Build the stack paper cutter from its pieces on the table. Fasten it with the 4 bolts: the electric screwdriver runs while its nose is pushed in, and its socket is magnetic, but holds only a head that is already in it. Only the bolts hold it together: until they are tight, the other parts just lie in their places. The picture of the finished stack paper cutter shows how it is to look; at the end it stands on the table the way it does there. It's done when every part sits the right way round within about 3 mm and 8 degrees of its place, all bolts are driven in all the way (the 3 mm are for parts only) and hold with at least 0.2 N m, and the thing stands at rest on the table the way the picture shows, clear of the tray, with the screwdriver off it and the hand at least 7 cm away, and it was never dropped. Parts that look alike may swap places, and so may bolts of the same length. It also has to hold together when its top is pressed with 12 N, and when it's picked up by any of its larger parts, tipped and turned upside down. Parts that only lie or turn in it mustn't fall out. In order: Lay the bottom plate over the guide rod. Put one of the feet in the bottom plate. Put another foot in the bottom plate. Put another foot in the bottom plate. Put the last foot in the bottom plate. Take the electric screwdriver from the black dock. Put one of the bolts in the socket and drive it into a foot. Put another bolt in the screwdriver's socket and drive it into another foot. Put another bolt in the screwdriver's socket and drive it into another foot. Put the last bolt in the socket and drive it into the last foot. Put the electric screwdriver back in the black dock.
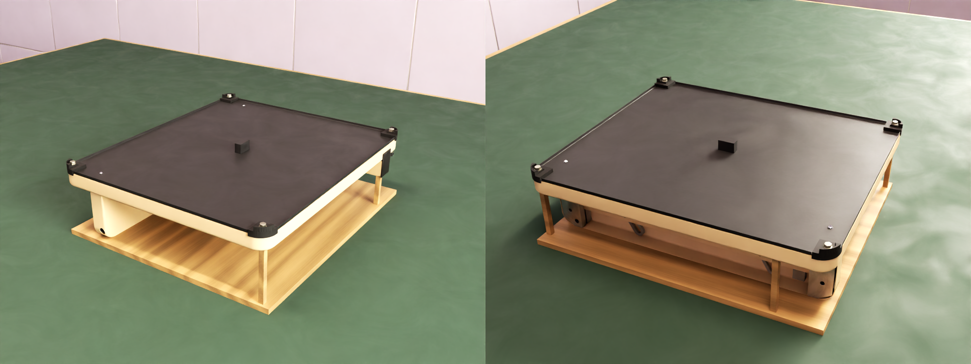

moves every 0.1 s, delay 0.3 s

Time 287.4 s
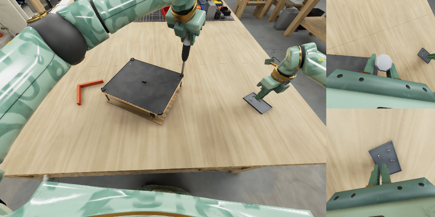C557 R613622342500600499594500533007e620556270 L525568371527586543585501447028e448536313

R500502501500499500500
R500506503500497500500
R499512504500494500500
R498517506500492500500
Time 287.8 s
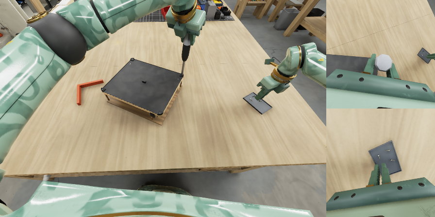C557 R613622342500600499594500534007e620556270 L525568371527586543585501447028e448536313

R498516505500493500500
R498512504500495500500
R500508502
R500506501
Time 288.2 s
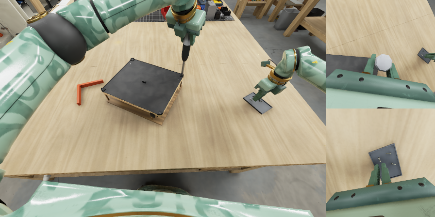C557 R612627344500600499591500542007e617558272 L525568371527586543585501447028e448536313

R500505500
R499504500
R500503500
hold
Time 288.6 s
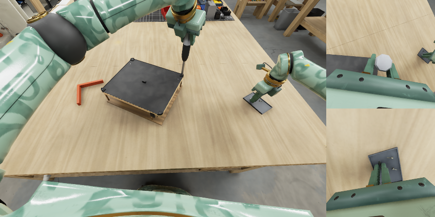C557 R612630344500600499589500545007e616560273 L525568371527586543585501447028e448536313

R500501501500500500493
hold
hold
hold
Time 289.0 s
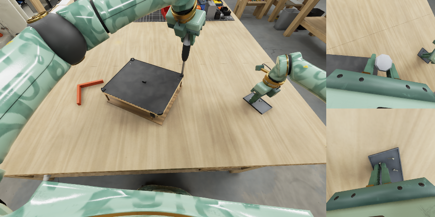C557 R612631344500600499589500545005e616560273 L525568371527586543585501447028e448536313

hold
hold
hold
hold
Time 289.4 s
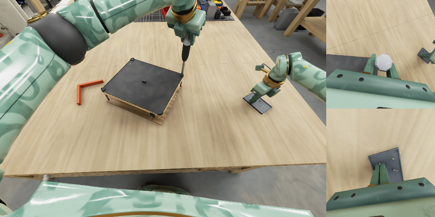C557 R612631344500600499589500545002e616560273 L525568371527586543585501447028e448536313

hold
hold
hold
hold
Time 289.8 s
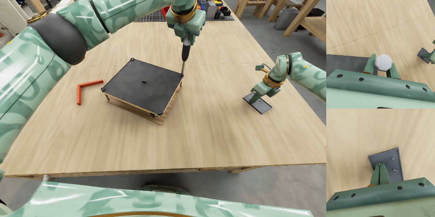C557 R612631344500600499589500545002e616560273 L525568371527586543585501447028e448536313

hold
hold
hold
hold
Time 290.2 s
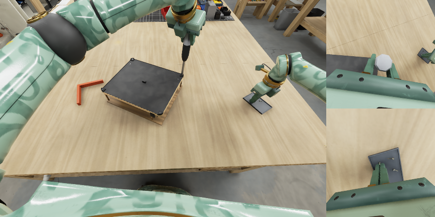C557 R612631344500600499589500545002e616560273 L525568371527586543584501447028e448536313

hold
hold
hold
hold
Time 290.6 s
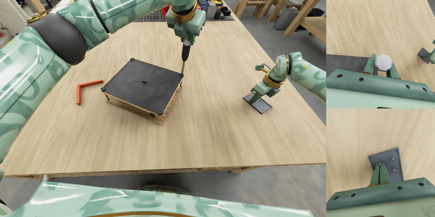C557 R612631344500600499589500545002e616560273 L525568371527586543584501447028e448536313

hold
hold
hold
hold
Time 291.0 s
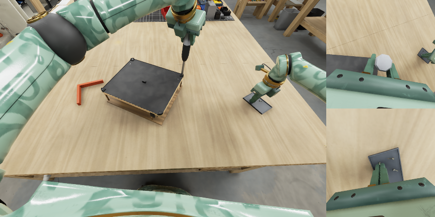C557 R612631344500600499589500545002e616560273 L525568371527586543584501447028e448536313

hold
hold
hold
hold
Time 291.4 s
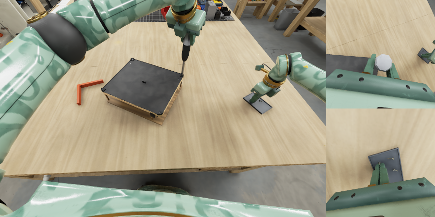C557 R612631344500600499589500545002e616560273 L525568371527586543584501447028e448536313

hold
hold
hold
hold
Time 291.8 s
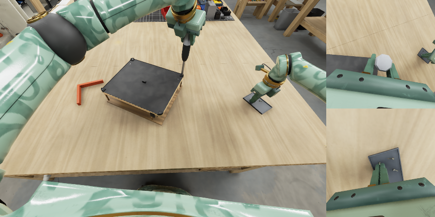C557 R612631344500600499589500545002e616560273 L525568371527586543584501447028e448536313

hold
hold
hold
hold
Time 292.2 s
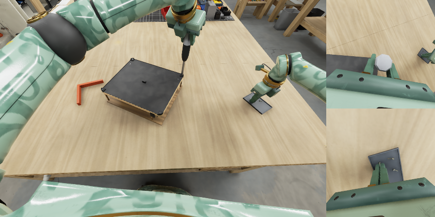C557 R612631344500600499589500545002e616560273 L525568371527586543584501447028e448536313

hold
hold
hold
hold
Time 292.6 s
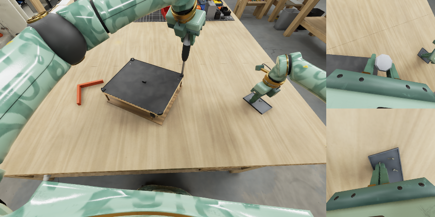C557 R612631344500600499589500545002e616560273 L525568371527586543584501447028e448536313

hold
hold
hold
hold
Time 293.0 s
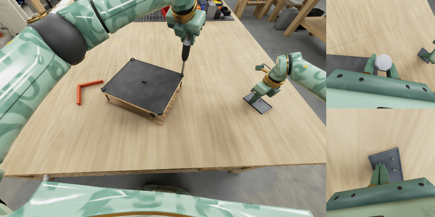C557 R612631344500600499589500545002e616560273 L525568371527586543584501447028e448536313

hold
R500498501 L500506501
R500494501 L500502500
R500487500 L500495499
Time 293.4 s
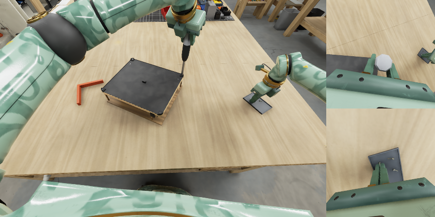C557 R612631344500600499589500545002e616560273 L525568371527586543584501447028e448536313

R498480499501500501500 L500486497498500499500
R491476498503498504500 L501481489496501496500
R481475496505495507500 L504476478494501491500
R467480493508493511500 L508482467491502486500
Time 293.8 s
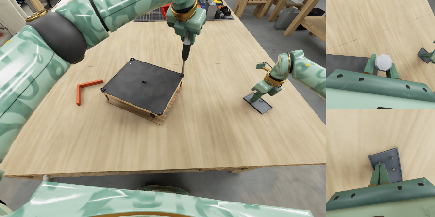C557 R612627344500600499589500545002e618558271 L525567370526586543585501447028e448535312

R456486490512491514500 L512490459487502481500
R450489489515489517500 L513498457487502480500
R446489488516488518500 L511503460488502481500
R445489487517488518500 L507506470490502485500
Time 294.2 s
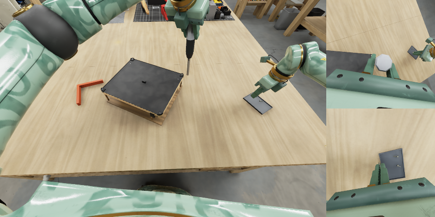C557 R602618342489599508585506552002e624557264 L527559361540586533582482446028e441535313

R444489486519489518500 L504507481493502489500
R444489486520489517500 L502504490496501494500
R444488485520490517500
R449488486519491515500
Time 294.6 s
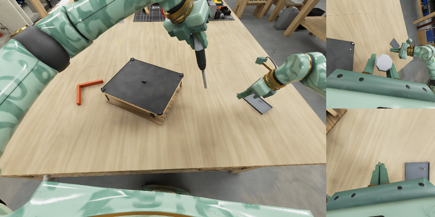C557 R579613337463589526573510567002e628562253 L531561346561577519573455449028e434545312

R455489487518492513500
R466491490514494510500
R477494493510497507500
R488497496505499504500
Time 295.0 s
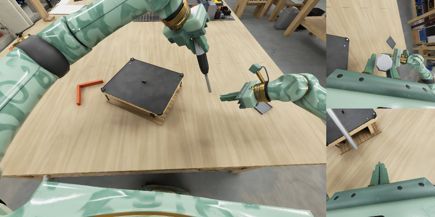C557 R557608332441569542561504579002e629567245 L532562345563576516571451450028e433546312

R495499498502499502500
hold
hold
hold
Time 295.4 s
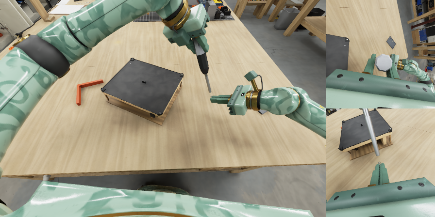C557 R549606329434558547558500582002e628570243 L532562345563576517571451450028e433546312

hold
hold
hold
hold
R500499499
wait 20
R499498500500500500506
R498494502
R497491504
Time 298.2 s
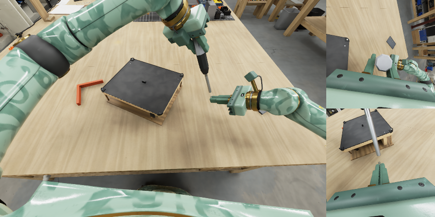C557 R549606329433558547557500582002e628570243 L532562345563576517571451450028e433546312

R496490505
R496490504
R497492503501500500500
R498494502
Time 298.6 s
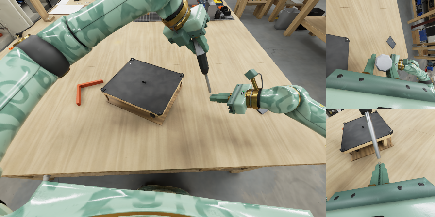C557 R548604330433558547557500582002e628569245 L532562345563576517571451450028e433546312

R497492502
R496490502
R495490502
R496491502501500501506
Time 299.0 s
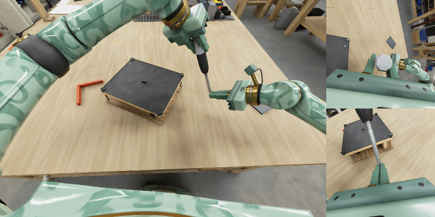C557 R547601332434559547557499582002e627569247 L531561345564575517571451450028e433546312

hold
R498494501502499501500
R498496500
R498497500
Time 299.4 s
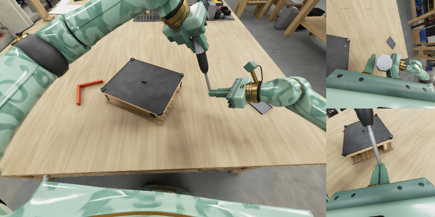C557 R546599332434559547558499582002e627569248 L531561345563575517571451450028e433545312

R499499499501500501506
R501501499
R502502498 L502502498
R501502498
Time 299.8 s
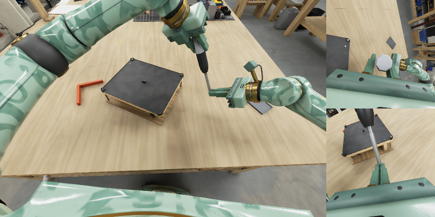C557 R546599332434559546557499582003e627569247 L531561345563576517572451450028e433545312

hold
hold
R500499500
hold
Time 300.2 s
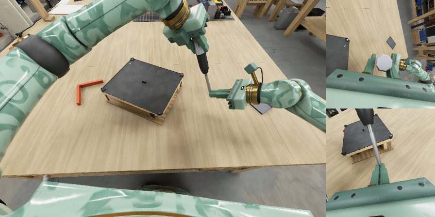C557 R547601332434558547557499582002e627569246 L532562345563576517571451450028e433546312

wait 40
R500500499500500500515
R500500499500500500506
hold
R500499500
hold
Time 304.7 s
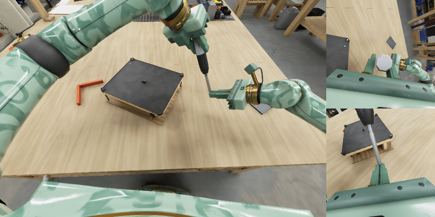C557 R547601332434558547557499582017e627569246 L532562345563576517571451450028e433546312

hold
R500499499
R503498497
R508497495 L499498499
R515497494496503501500 L498496499
R521498494491507501500 L495493498501501500500
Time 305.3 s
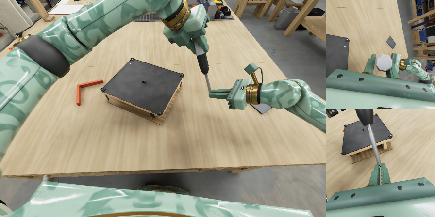C557 R547601332434558547557499582006e628569246 L532562345563575517571451450028e433546312

R528502498483512502500 L488490494503502502500
R533506503477517502500 L481489488506504504500
R536509509472523502500 L474492479508507507500
R536512511469527502500 L468496472510509509500
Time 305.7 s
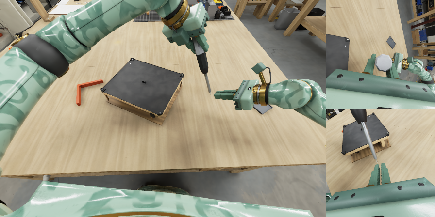C557 R554600330436562546563507578006e630565243 L530561344563576517571452448028e431545312

R536513513469529501500 L466498466512511511500
R536513514471531500500 L465500463513512512500
R537513514473532498500 L466501463512512513500
R537512512474533497500 L468502465511512513500
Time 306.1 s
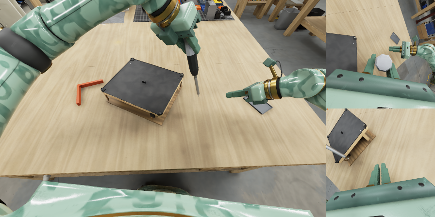C557 R570605334448577537583536543006e630563247 L519558335557580521569467436028e420540310

R537511513476535496500 L472503471508510511500
R538511514478536494500 L477503477506508509500
R538511514480537493500 L484504485504505506500
R537511514481537492500 L491503491503503503500
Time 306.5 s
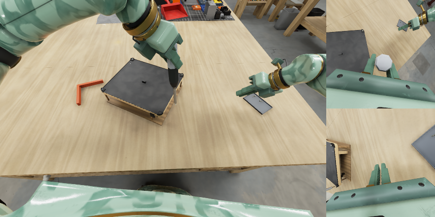C557 R586611340464590525590541485006e627561256 L505559321546585527561492421028e410534307

R537511514483538490500
R535511513486536489500
R530511510489531490500
R523511508492524491500 L500499499500500501500
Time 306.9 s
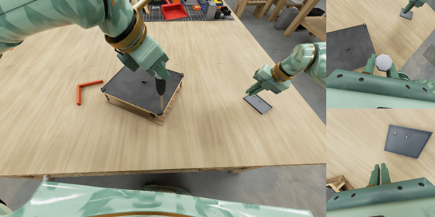C557 R602616345482598511570521431006e620559268 L500560315542586529556501417028e407533306

R515509505495515494500
R508506502498507496500 L499498499500500500500
R503503500
hold
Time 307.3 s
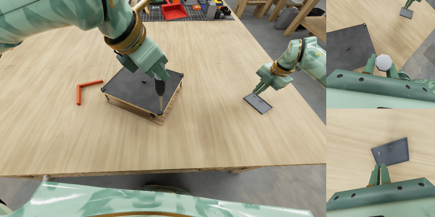C557 R614621349497600500537502407006e613558276 L500561315541587529556501417028e408533306

L500499499
hold
hold
hold
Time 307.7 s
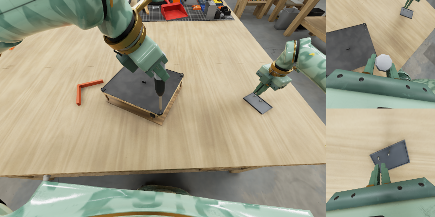C557 R616622349499600500534500406006e613558277 L500560315541587529556501417028e408533306

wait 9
L499501498
L499503497
L498504497
L498504498
L499504499
L499503499
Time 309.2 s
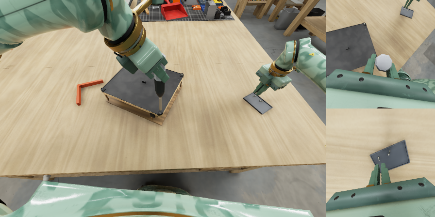C557 R616622349499600500534500406006e613559277 L499562315541587529556501417028e407534305

L499502499
L500502499
L500502499
hold
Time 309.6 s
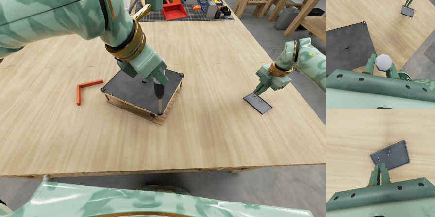C557 R616622349499600500534500406006e613559277 L499564315541587529556501417028e407535305

hold
hold
hold
hold
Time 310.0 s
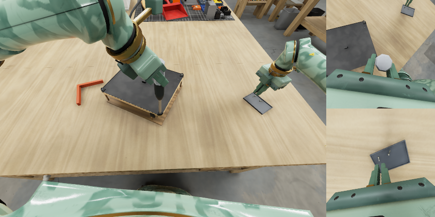C557 R616622349499600500534500406006e613559277 L499565315541587529556501417028e407536305

hold
L500500500
L500503500
L500505499
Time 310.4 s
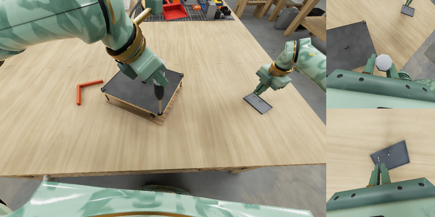C557 R616622349499600500534500406006e613559277 L499565315541587529556501417028e407536305

L499505499
L500506499
L500506499
hold
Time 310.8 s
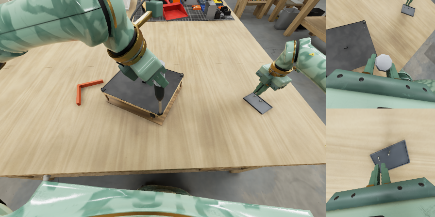C557 R616622349499600500534500406006e613559277 L499566315541587529556501417028e406537305

hold
hold
hold
hold
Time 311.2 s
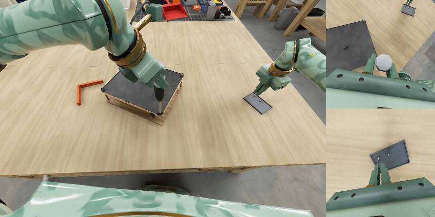C557 R616622349499600500534500406006e613559277 L499567315541586529556501417028e406537305

L500504500e498493499
L500505500
L500506500
hold
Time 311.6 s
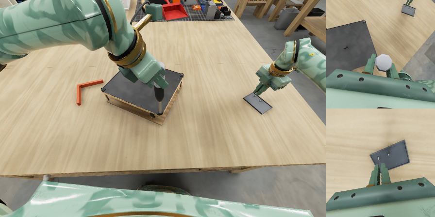C557 R616622349499600500534500406006e613559277 L499567315541586529556501417028e406536305

hold
hold
hold
L500506499
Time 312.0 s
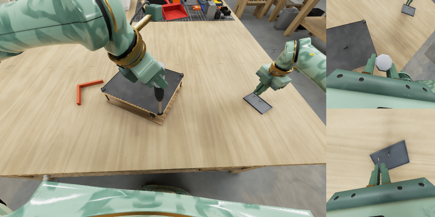C557 R616622349499600500534500406006e613559277 L499567315541586529556501417028e406535305

hold
hold
L501506500
hold
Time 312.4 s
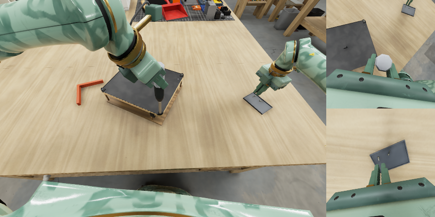C557 R616622349499600500534500406006e613559277 L499567315541586529556501417028e405535305

hold
L500506500
hold
hold
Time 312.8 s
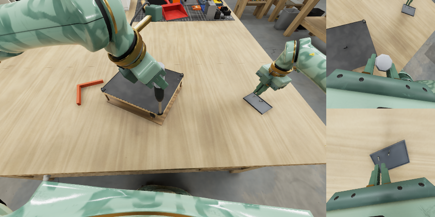C557 R616622349499600500534500406006e613559277 L499567315541586529556501417028e406535305

hold
L500506500
hold
L500507500
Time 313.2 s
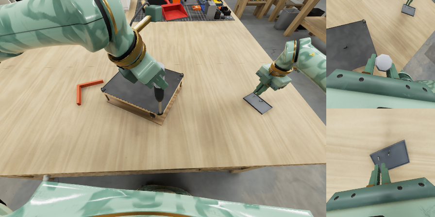C557 R616622349499600500534500406006e613559277 L499567315541586529556501417028e406535305

hold
hold
hold
L501506500
